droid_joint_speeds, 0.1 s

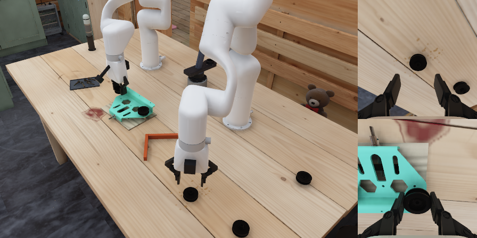R joints 41 -1 -6 146 0 36 29, 377 -113 82, 0 0 -100, 9 -100 0, 49. L joints 15 11 -38 131 10 41 -166, 478 505 92, 0 0 -100, -70 72 0, 66. Camera 890 962 810, -49 -61 -62, -78 62 0

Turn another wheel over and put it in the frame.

[-0.01, 0.14, 0.00, 0.02, 0.03, -0.17, -0.03, 0.66, 0.00, 0.00, 0.00, 0.00, 0.00, 0.00, 0.00, 0.25]
